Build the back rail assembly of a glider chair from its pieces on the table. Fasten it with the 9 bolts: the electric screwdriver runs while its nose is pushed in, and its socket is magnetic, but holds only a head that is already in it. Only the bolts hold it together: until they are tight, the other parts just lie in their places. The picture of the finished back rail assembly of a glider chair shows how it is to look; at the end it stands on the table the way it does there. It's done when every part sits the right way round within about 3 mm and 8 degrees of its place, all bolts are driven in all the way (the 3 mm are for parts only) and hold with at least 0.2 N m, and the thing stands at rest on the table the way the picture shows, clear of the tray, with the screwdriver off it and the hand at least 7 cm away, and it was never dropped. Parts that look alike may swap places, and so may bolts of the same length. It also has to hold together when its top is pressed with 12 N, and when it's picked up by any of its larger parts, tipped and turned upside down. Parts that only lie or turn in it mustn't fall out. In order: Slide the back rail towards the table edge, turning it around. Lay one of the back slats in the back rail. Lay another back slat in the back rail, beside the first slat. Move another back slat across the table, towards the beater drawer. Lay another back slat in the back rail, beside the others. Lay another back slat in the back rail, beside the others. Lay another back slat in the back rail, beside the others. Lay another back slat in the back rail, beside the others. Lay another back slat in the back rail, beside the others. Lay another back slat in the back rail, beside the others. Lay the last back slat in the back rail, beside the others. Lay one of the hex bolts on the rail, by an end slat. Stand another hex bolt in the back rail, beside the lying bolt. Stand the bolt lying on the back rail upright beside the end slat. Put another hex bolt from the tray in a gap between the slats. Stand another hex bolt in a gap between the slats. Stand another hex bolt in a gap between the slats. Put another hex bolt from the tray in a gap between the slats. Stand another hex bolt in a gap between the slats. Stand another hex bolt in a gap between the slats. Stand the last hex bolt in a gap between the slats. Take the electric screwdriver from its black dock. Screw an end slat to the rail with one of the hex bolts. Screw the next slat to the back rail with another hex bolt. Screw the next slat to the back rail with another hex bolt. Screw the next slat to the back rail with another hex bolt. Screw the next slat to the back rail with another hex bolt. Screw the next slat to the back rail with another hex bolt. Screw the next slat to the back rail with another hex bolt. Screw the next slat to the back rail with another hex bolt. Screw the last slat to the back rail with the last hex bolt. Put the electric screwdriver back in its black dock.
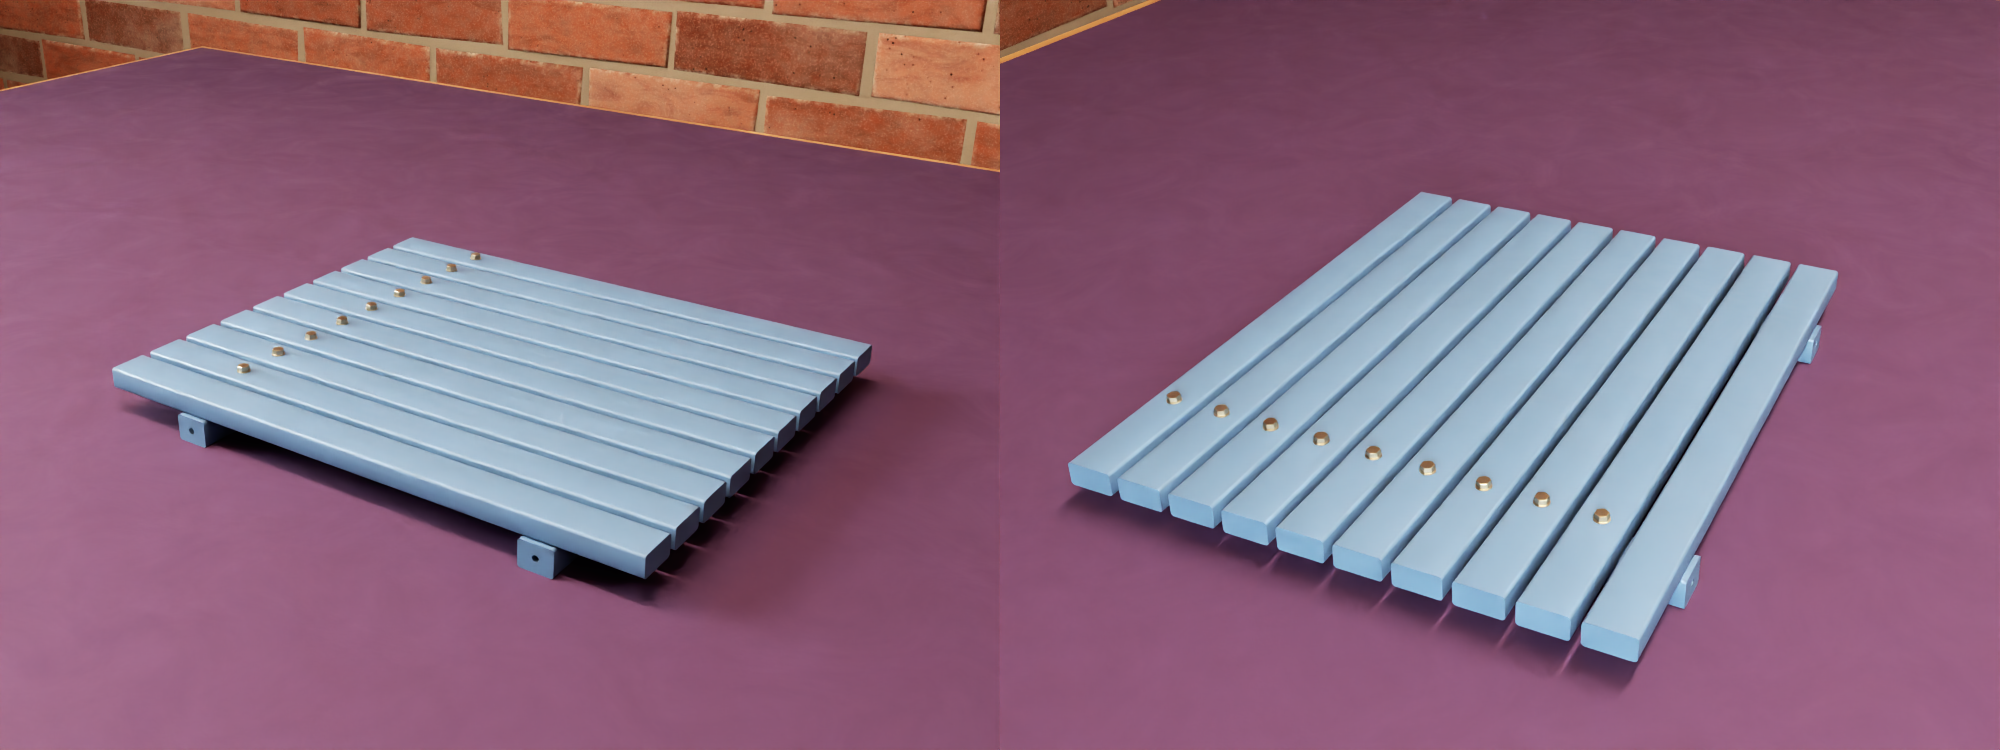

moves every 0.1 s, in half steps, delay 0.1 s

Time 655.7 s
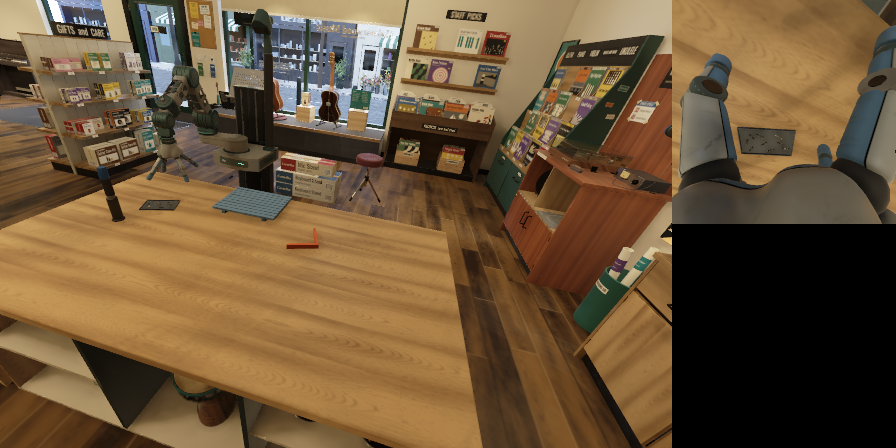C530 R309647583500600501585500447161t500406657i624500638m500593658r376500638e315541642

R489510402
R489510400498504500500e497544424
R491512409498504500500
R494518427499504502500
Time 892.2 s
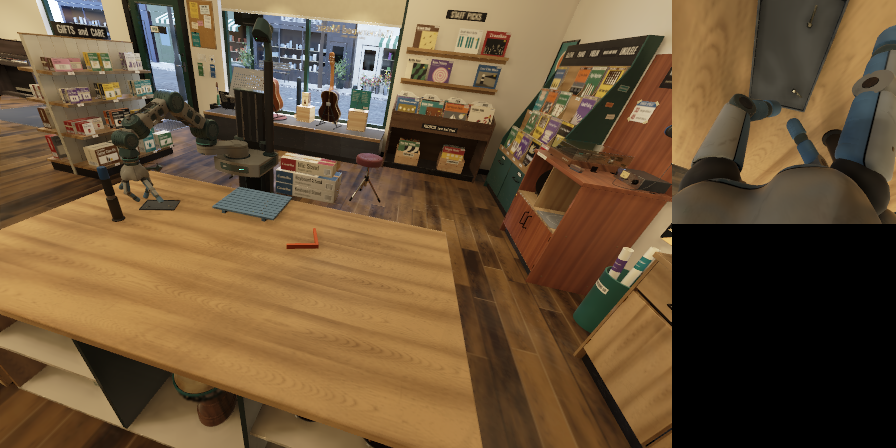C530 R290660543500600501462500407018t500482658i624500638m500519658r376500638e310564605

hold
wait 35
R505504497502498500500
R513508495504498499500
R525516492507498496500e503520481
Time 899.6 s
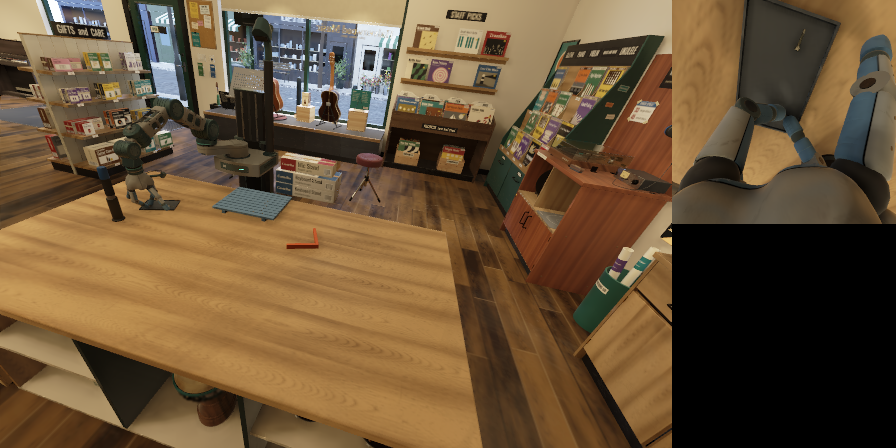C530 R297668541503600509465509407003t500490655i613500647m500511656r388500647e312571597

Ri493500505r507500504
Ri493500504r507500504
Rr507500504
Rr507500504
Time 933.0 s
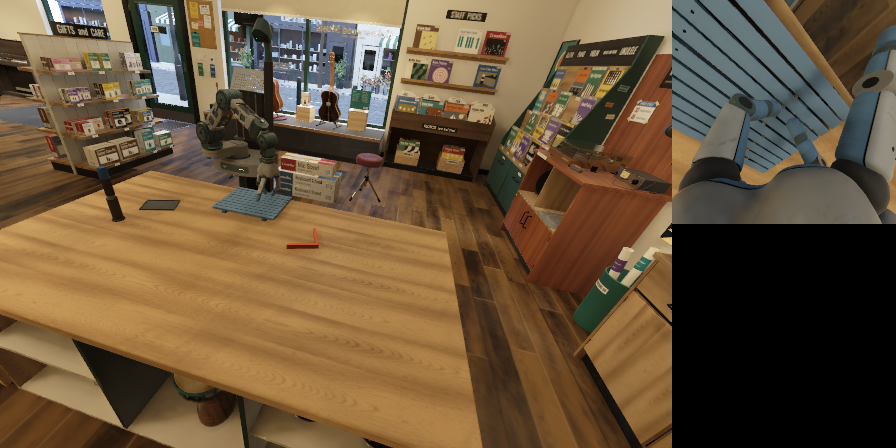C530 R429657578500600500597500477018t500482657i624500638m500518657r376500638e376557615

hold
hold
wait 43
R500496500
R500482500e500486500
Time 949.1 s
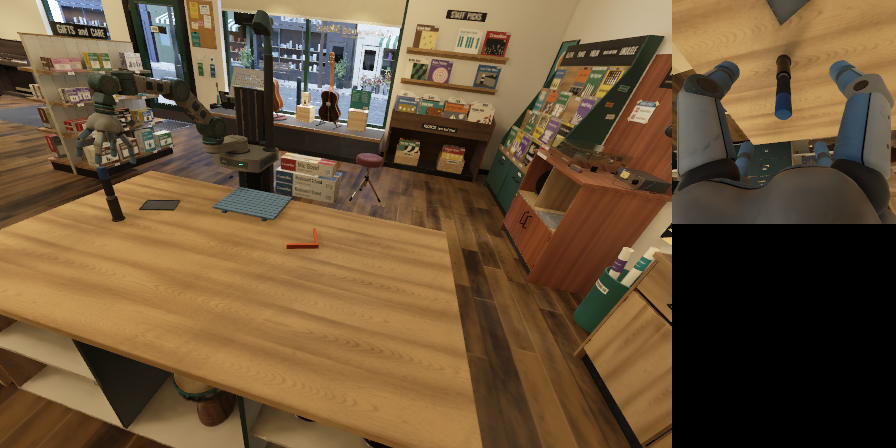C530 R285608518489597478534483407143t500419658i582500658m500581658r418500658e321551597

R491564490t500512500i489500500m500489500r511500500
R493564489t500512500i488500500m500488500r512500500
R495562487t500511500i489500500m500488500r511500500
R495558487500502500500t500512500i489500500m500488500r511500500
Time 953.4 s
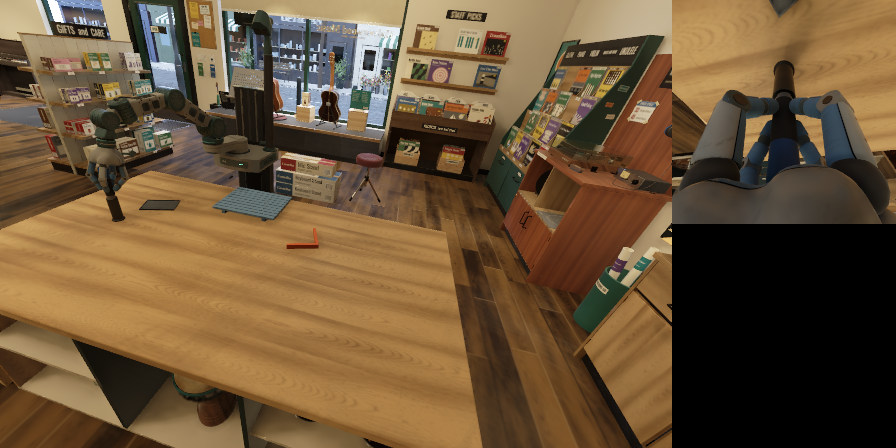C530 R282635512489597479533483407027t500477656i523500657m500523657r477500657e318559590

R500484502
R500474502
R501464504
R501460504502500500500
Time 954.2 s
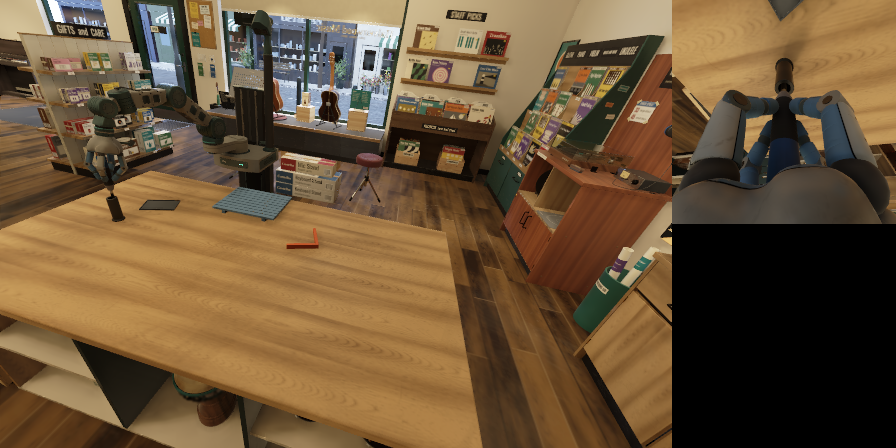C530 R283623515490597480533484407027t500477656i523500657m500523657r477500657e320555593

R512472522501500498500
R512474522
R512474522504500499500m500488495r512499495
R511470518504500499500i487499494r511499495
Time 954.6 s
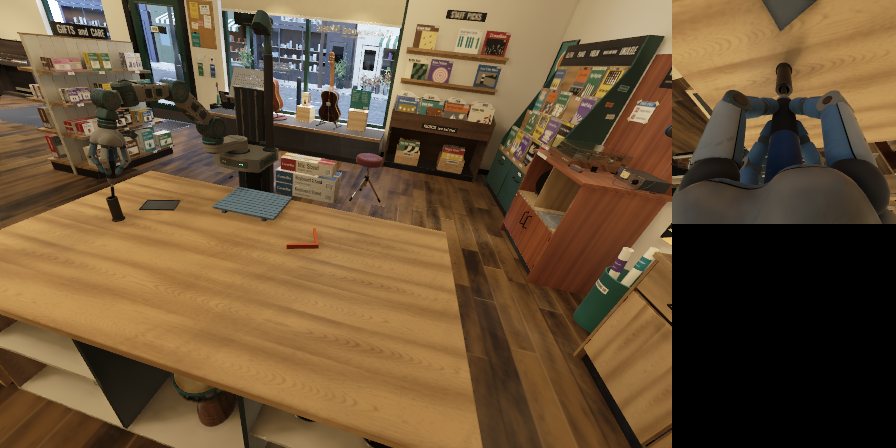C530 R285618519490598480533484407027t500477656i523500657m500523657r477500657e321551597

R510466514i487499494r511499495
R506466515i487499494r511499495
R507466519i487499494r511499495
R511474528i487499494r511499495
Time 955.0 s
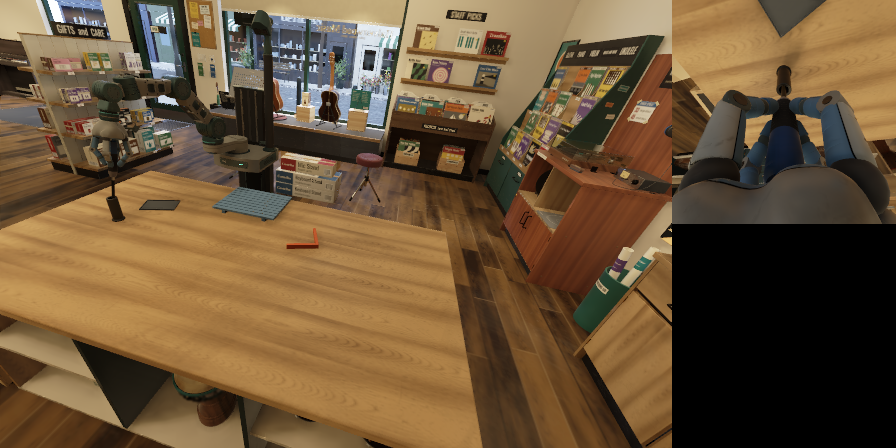C530 R287612522491598481533485407027t500477656i523500657m500523657r477500657e323548599

R520482536502500500500i488499494m501488494r512499495
R529496540504498499500i488499494m501488494r512499495
R542506535504496499500i488499494m501488494r511499495
R556516519506492499500i488499495m501488495r512499495
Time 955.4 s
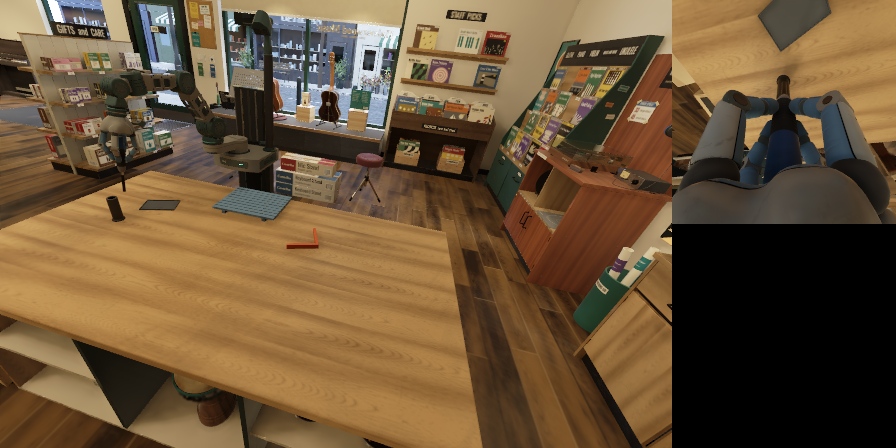C530 R291609530491598483534486407027t500477656i523500657m500523657r477500657e326542606

R569522505510488498500i488499495m501488495r512499495
R575528495512488497500i488499495m501488495r512499495
R576530491512486497500i488499494m501488494r512499494
R578530490510486498500i488499494m501488494r512499494
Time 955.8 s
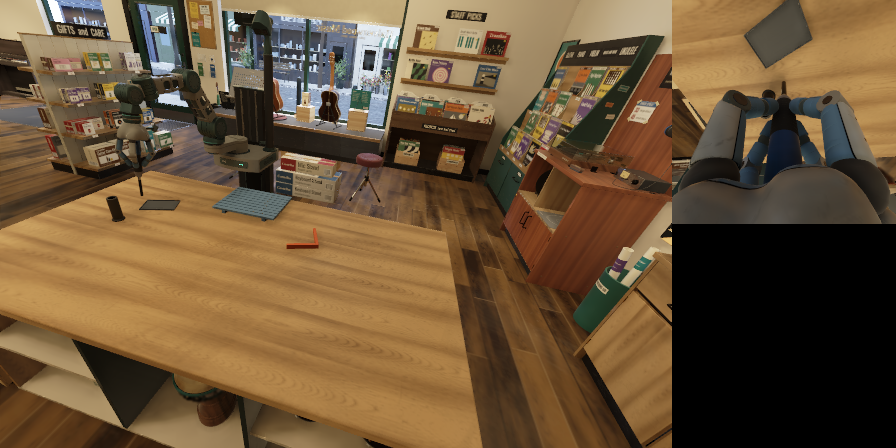C530 R308616530494599489542493410027t500477656i523500657m500523657r477500657e333541605

R578530490509486496500i487499494m501488494r512499494
R576530491509486496500i488499495m501488495r511499495
R572528492509486496500i488499494m501488495r511499495
R570530490509488496500i488499494m501488495r511499495
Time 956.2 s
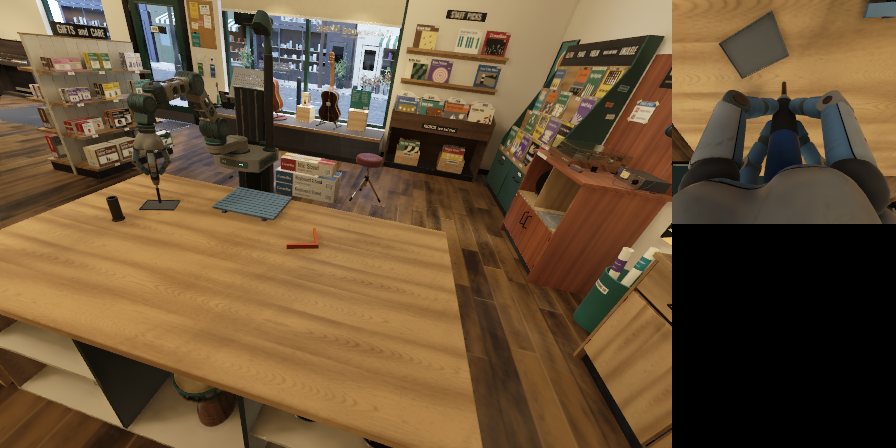C530 R325623528498600496552497414027t500477656i523500657m500523657r477500657e339543600

R562532490507488496500i488499495m501488495r511499495
R546536492505490497500i488499495m501488495r511499495
R526536497i488499495m501488495r511499495
R511534501502498500500i487499494m501488494r511499495
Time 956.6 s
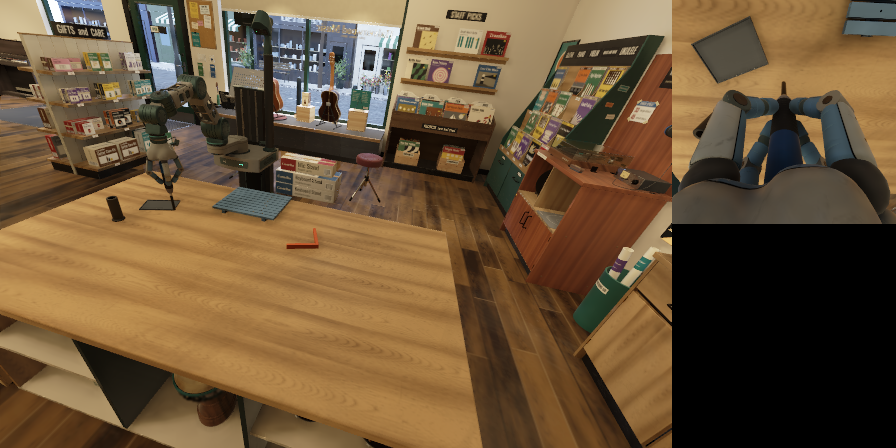C530 R335631527500600500557500418027t500477656i523500657m500523657r477500657e343546596

R502530501i487499494m501488494r511499495
R500522500i487499494m501488494r511499495
R498514500i487499494m501488495r511499495
R498506500i487499494m501488495r511499495
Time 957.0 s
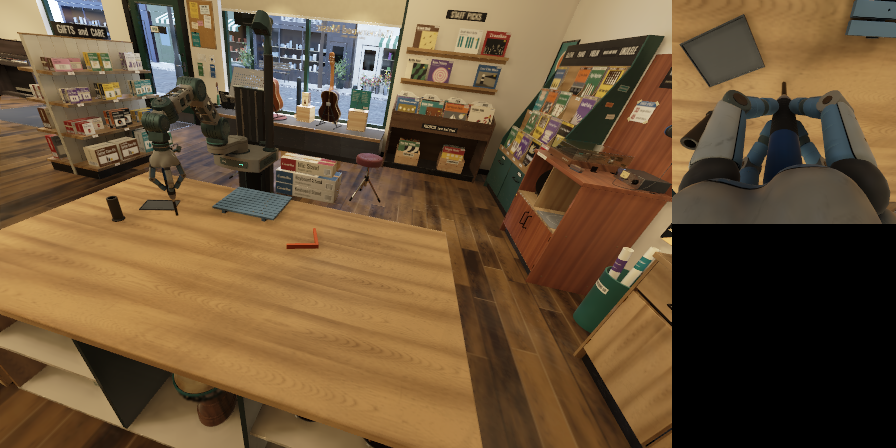C530 R335636527500600501557500418027t500477656i523500657m500523657r477500657e343547594

R498502500i487499494m501488495r511499495
Ri487499494m501488495r511499495
R500502500t500504499i492499497m501492497r507499497
Rt500501499i498500499m500498499r502500499
R500502500t500498500i502500500m500502500r498500500
Rt500497500i503500500m500503500r497500500
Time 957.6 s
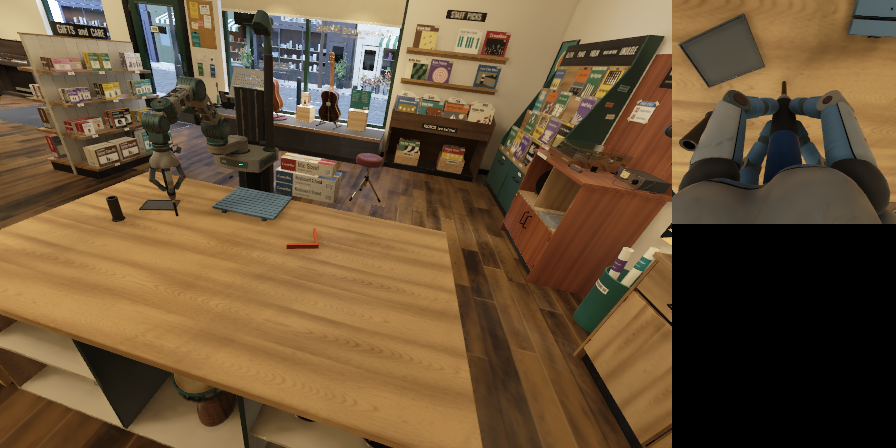C530 R335637527500600500557500418029t500476656i524500657m500524657r476500657e343547594

hold
hold
Rt500499500i502500500m500502500r498500500
hold
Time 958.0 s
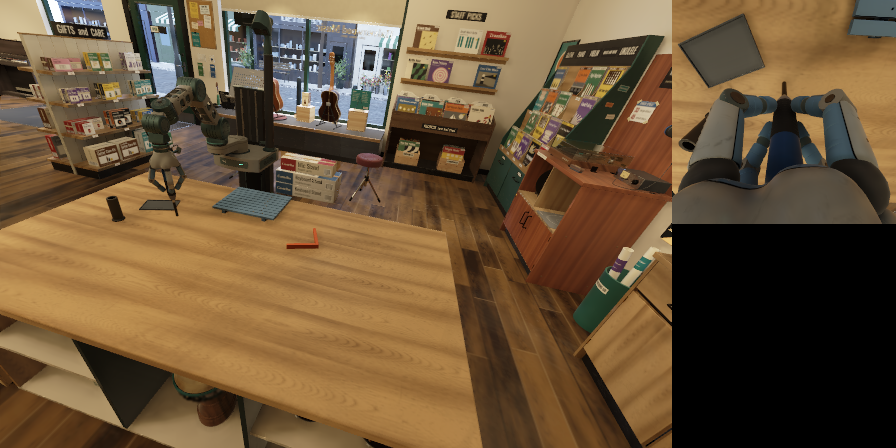C530 R335637527500600500557500418033t500474656i526500657m500526657r474500657e343547594

Rt500498500
Rt500498500i501500500
Rt500499500
Rt500500501
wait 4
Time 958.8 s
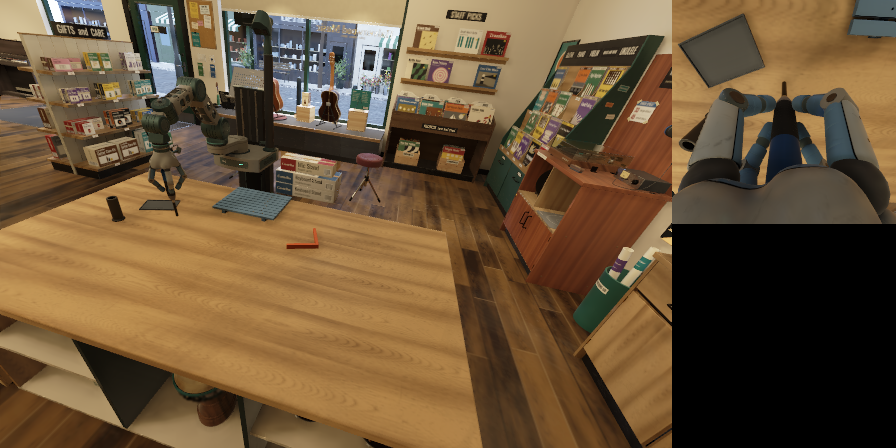C530 R335637527500600500557500418037t500472657i528500657m500528657r472500657e343547594

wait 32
R500502502
R501506504
R501508506
R502508508
R500506506
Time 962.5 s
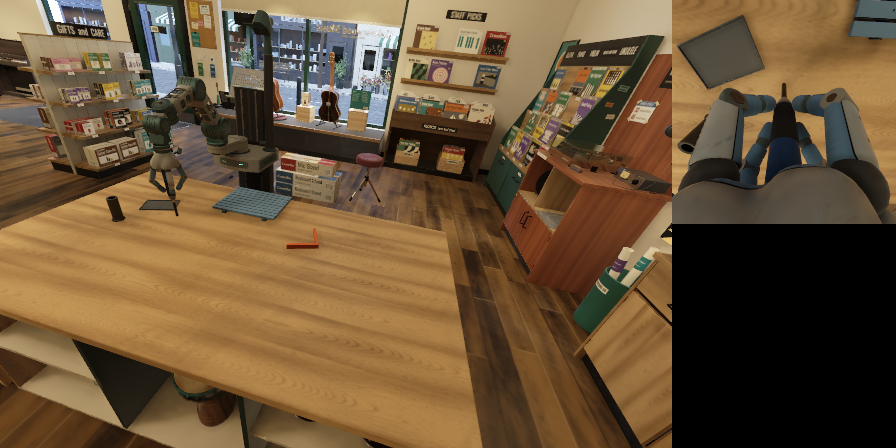C530 R335638528500600501557500418037t500472657i528500657m500528657r472500657e343547594

hold
R500500500
Rt500499500r499500501
hold
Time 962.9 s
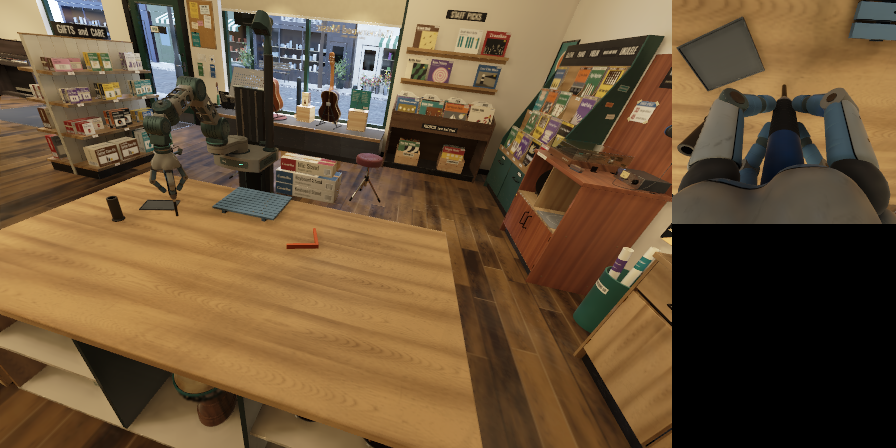C530 R335639528500600500557500418037t500472657i528500657m500528657r472500657e343547594

hold
hold
R500504500
R500508500m500501501
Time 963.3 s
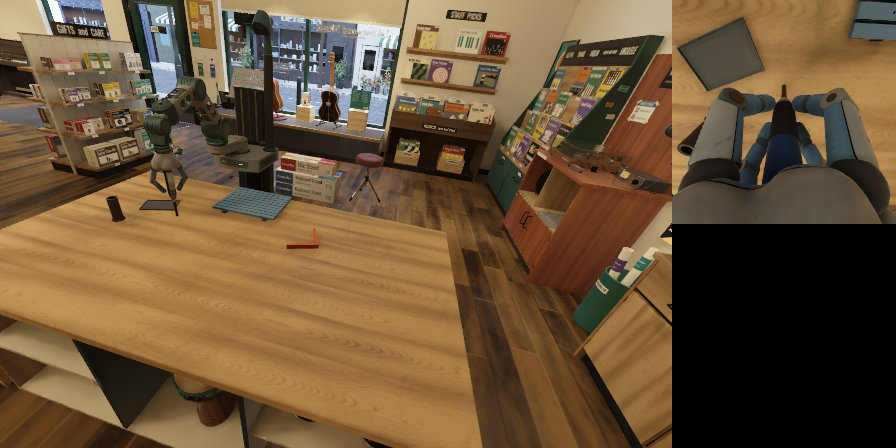C530 R335639528500600500557500418038t500471657i528500657m500528657r471500658e343547594

R500508500
R500508502
R500508502
R500498500
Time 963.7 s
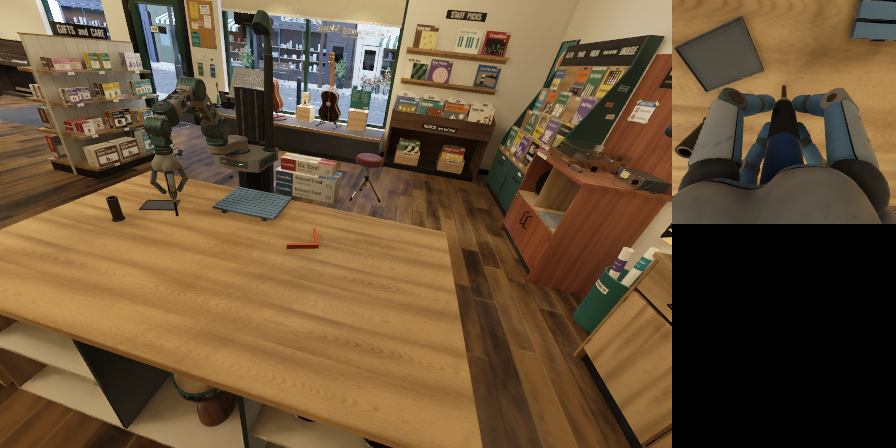C530 R335640528500600500557500418039t500471657i528500657m500529658r471500658e343547594

hold
hold
R500502500
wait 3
Rt500501500m500498500r502500500
Rt500512500i489500501m500488500r512500500
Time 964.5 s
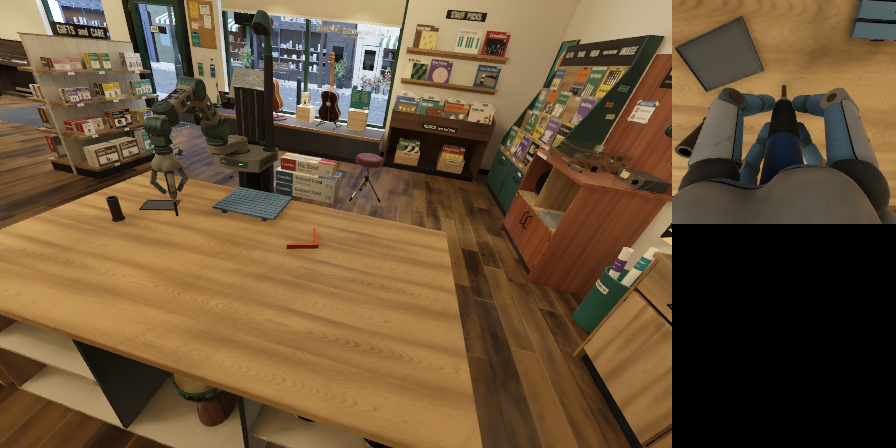C530 R335640528500600500557500418038t500471657i528500657m500529658r472500658e343547594

Rt500506498i493500497m500490496r509500496
Rt500512494i482500491m500481490r519500490
Rt500517489i472500482m500473483r526500483
Rt500518490i471500483m500473484
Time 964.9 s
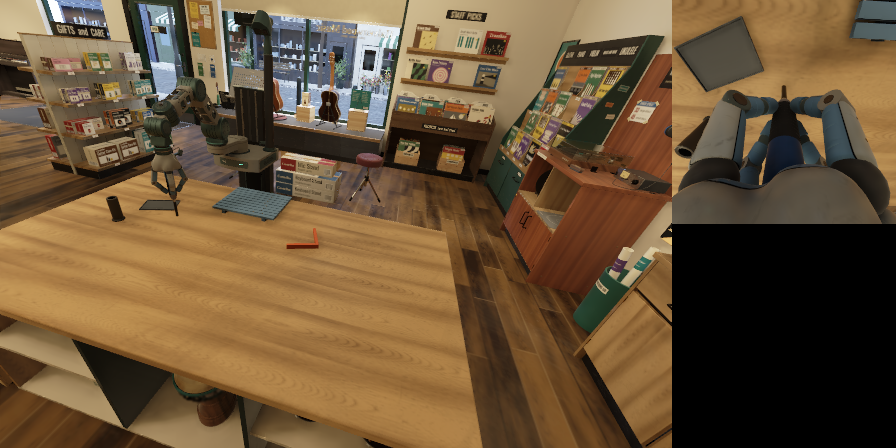C530 R335640528500600501557500418026t500477656i524500656m500522656r479500656e343547594

Rt500517491
hold
hold
Rr524500486
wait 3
Rm501474485
Rm501474485
Rm501474485
Rm501474485
Rm501474485
Rm501475485
Rm501475485
Ri471500483m501475485
Rm501475485
Rm501475485
Rm501475485
Rm501475485
Rm501475485
Rm501475485
Ri471500482m501475485
Rm501475485
Rm502475485
Rm502475485
Rm502475485r523499487
Rm502475485
Rm502475485
Rm502475485
Rm502475485
Rm502475485
Rm502475485r523499487
Rm502475485r523499487
Ri471499482m502475485r523499487
Rm502475485r523499487
Rm502475485r523499487
Rm502475485r523499487
Rm502475485r523499487
Ri470499481m502475485r523499487
Ri470499481m502475485r523499487
Ri470499481m503475485r523499487
Ri470499481m503475485r523499487
Ri470499481m503475485r523499487
Ri470499481m503475485r523499487
Ri470499481m503475485r523499487
Ri470499481m503475485r523499487
Ri470499481m503475485r523499487
Ri470499481m503475485r522499488
Ri470499481m503475485r522499488
Ri470499481m503475485r522499488
Ri470499481m503475485r522499488
Ri470499481m503475485r522499488
Ri470499480m503475485r522499488
R500496500i470499480m503475485r522499488
R500488500i470499480m503475485r522499488
R500478500i470499480m503475485r522499488
R502464501i470499480m503475485r522499488
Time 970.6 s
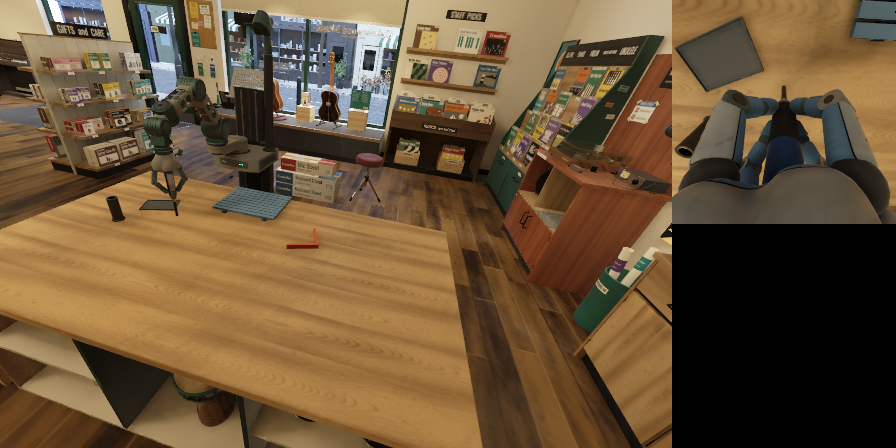C530 R335639528500600501557500418026t500477656i523500656m500521656r479500656e343547594

R508452500500496500500i469499480m503475485r522499488
R527452499500488500500i469499480m503475485r522499488
R552466501500478500500i469499480m503475485r522499488
R579482500500464500500i469499480m503475485r522499488
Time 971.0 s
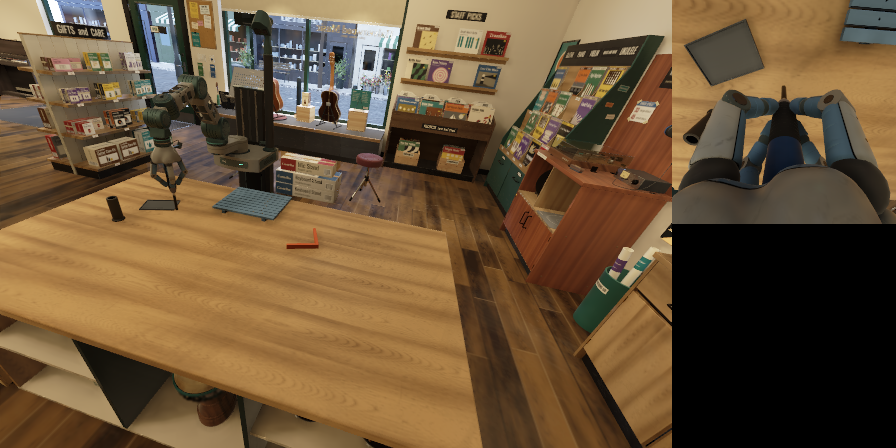C530 R338631528500600500560500420026t500477656i523500656m500521656r479500656e344545596

R596496502500456500500i469499480m503475485r522499488
R605500506500454500500i469499480m503475485r522499488
R606500510500452500500i469499480m503475485r522499488
R604498512500452500500i469499480m503475486r522499489
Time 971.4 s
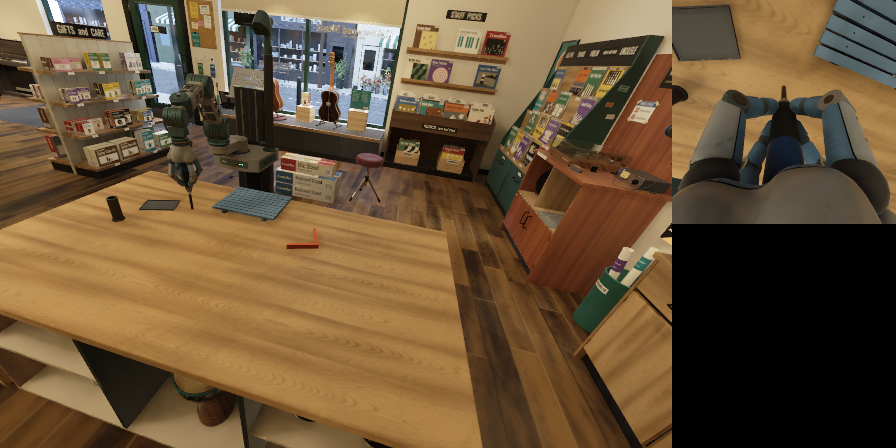C530 R357629528500600500581500442025t500477656i523500656m500521656r479500656e353543597

R603498515500452500500i469499480m503475486r522499489
R603496515500452498500i469499480m503475486r522499488
R605496514501452498500i469499480m503475486r522499488
R605496516502454500500i469499480m503475486r522499488
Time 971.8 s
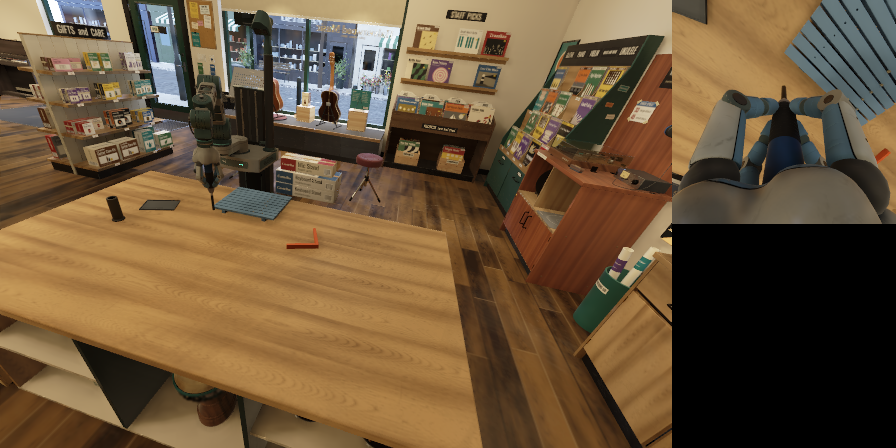C530 R382629532500600500598500478025t500477656i523500656m500521656r479500656e365543598

R606498518500454500500i469499480m503475486r522499488
R604498521498452499500t501517491i469499480m503475486r522499488
R602498521500452498500t501517491i469499479m503476486r521499488
R603496525500452500500t501517491i469499479m503476486r521499488
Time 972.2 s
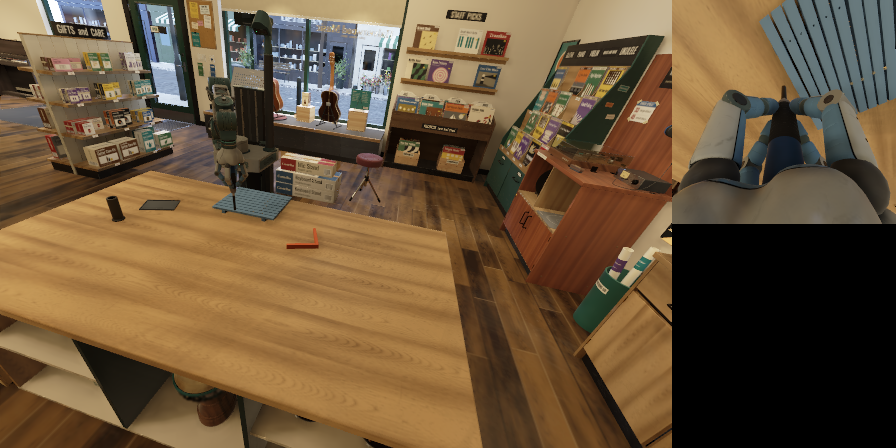C530 R402629535500600500600500509025t500477656i523500656m500521656r479500656e373544598

R602498528500452500500t501517491i469499479m503476486r521499488
R589502525500458498500t501517491i469499479m503476486r521499488
R572506517500466498500t501517491i469499479m504476486r521499488
R548508510500478500500t501517491i469499479m504476486r521499488
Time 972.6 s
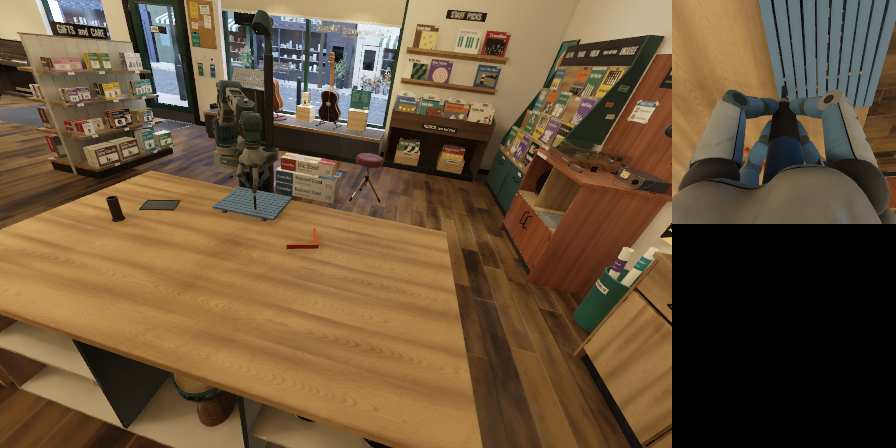C530 R423629540500600501590500543025t500477656i523500656m500522656r479500656e385547599

R527506510500488500500t501517491i469499479m504476486r521499488
R507502504t501517491i469499479m504476486r521499489
Rt501517491i468499479m504476486r521499489
Rt501517491i468499479m504476486r521499489
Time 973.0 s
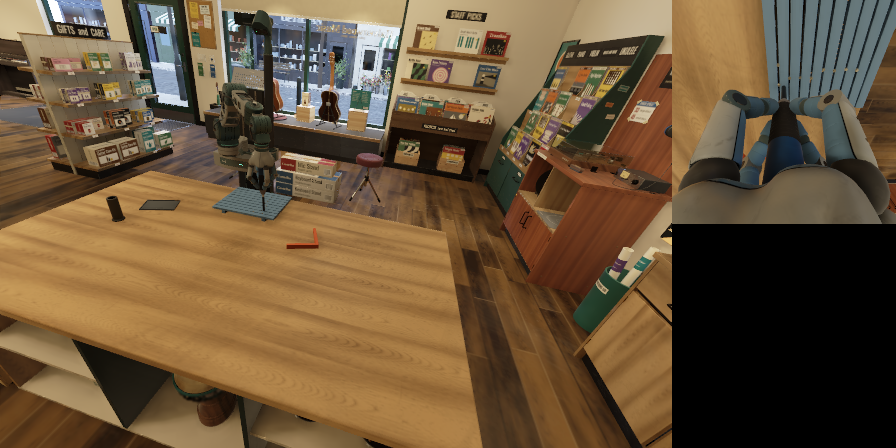C530 R430631542500600501585500552025t500477656i523500656m500522656r479500656e389548598

Rt501517491i468499479m504476486r521499489
Rt501517491i468499479m504476486r521499489
Rt501517491i468499479m504476486r521499489
Rt501517491i468499479m504476486r521499489
Rt501517491i468499479m504476486r521499489
Rt501517491i468499479m504476486r521499489
Rt501517491i468499479m504476486r521499489
Rt501517491i468499479m504476486r521499489
Rt501517491i468499479m504476486r521499489
Rt501517491i468499478m504476486r521499489
Rt501517491i468499478m504476486r521499489
Rt501517491i468499478m504476486r521499489
Rt501517491i468499478m504476486r521499489
Rt501517491i468499478m504476486r521499489
Rt501517491i468499478m504476486r521499489
Rt501517491i468499478m504476486r521499489
Rt501517491i468499478m504476486r521499489
Rt501517491i468499478m504476486r521499489
Rt501517491i468499478m504476486r520499489
Rt501517491i468499478m504476486r520499489
Rt501517491i468499478m504476486r520499489
Rt501517491i468499478m504476486r520499489
Rt501517491i467499478m504476486r520499489
Rt501517491i467499478m504476486r520499489
Rt501517491i467499478m504476486r520499489
Rt501517491i467499477m504476486r520499489
Rt501517491i467499477m504476486r520498489
Rt501517491i467499477m504476486r520498489
Rt501517491i467499477m504476486r520498489
Rt501517491i467499478m504476487r520498490
Rt501517491i467499478m504476487r520498490
R499498496t501517491i467499478m504476487r520498490
R498498490t501517491i467499477m504476486r520498489
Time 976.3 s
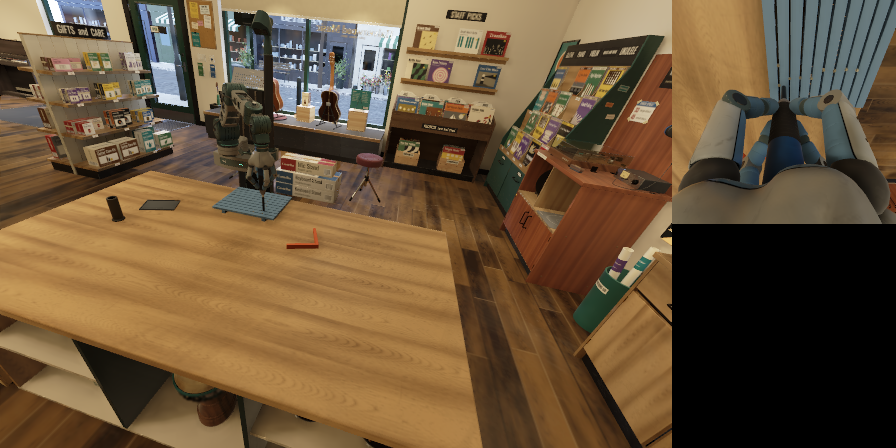C530 R430631542500600500585500552026t500477656i523500656m500522656r479500656e389549598

R495500487t501517491i467499477m504476486r520498489
R496502491t501517491i467499477m504476486r520498489
R497502495t501517491i467499477m504476486r520498489
R498502499t501517491i467499477m504476486r520498489
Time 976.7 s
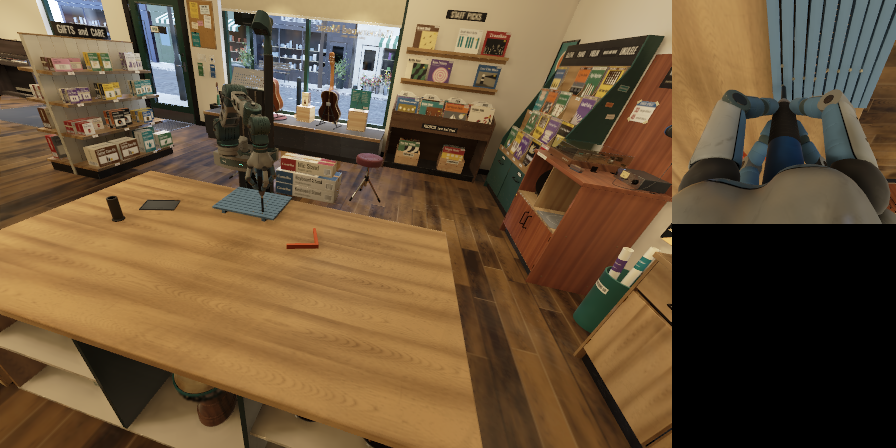C530 R429632540500600501585499552025t500477656i523500656m500522656r479500656e389550597

R498504499t501517491i467499477m504476487r520498490
Rt501517491i467499477m504476487r520498490
R500504500t501517491i467499477m504477487r520498490
R500504500t501517491i467499477m504477487r520498490
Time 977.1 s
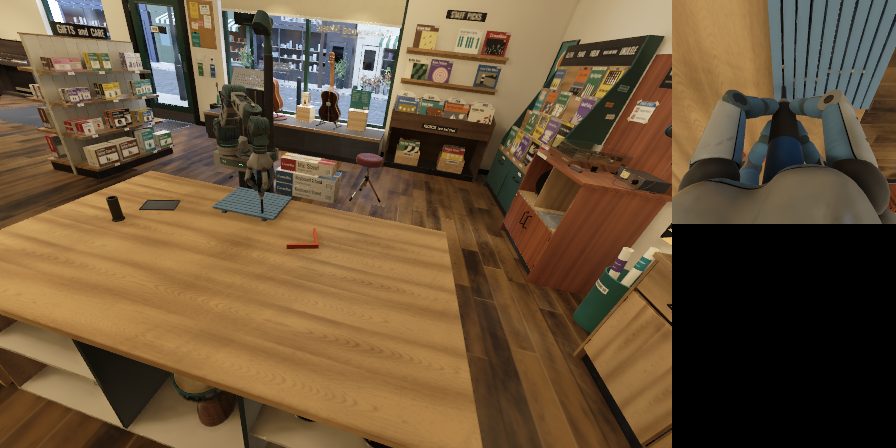C530 R429633539500600501585500552026t500477656i523500656m500522656r479500656e389550597

R500506500t501517491i467499477m504477487r520498490
R500508500t501517491i467499477m504477487r520498489
R498512500t501517491i468499478m504477487r520498490
R498514500t501517491i468499478m504477487r520498490
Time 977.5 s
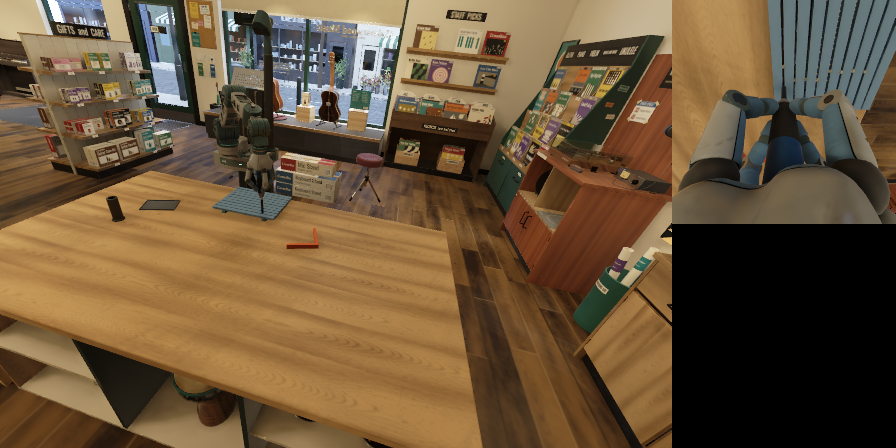C530 R429634539500600500585500552025t500477656i523500656m500522656r479500656e389550596

Rt501517491i468499478m504477487r520498490
R500510500t501517491i468499478m504477487r520498490
Rt501517491i468499478m504477487r520498490
Rt501517491i468499478m504477487r520498490
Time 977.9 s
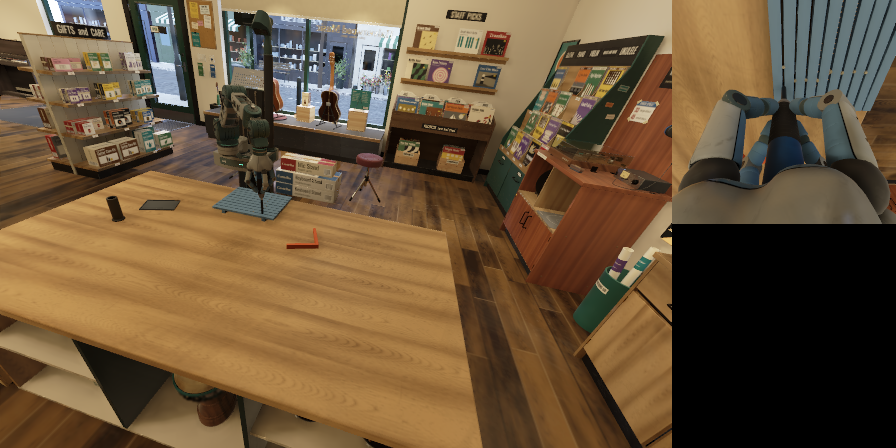C530 R429635539500600500585500552025t500477656i523500656m500522656r479500656e389550596

Rt501517491i468499478m504477487r520498490
Rt501517491i468499478m504477487r520498490
Rt501517491i468499478m504477487r520498490
Rt501517491i468499478m504477487r520498490
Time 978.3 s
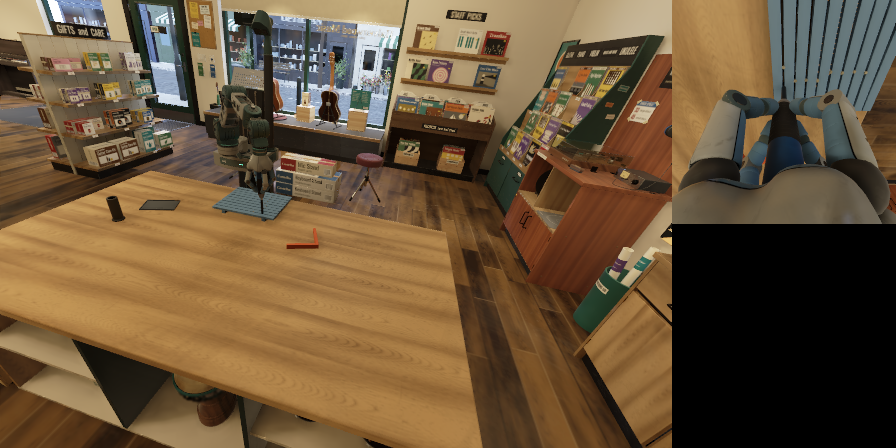C530 R429635539500600500585500552025t500477656i523500656m500522656r479500656e389550596

Rt501517491i468499478m504477487r520498490
Rt501517491i468499478m504477487r520498490
R500502500t501517491i468499478m504477487r520498490
R500492502t501517491i468499478m504477487r520498490
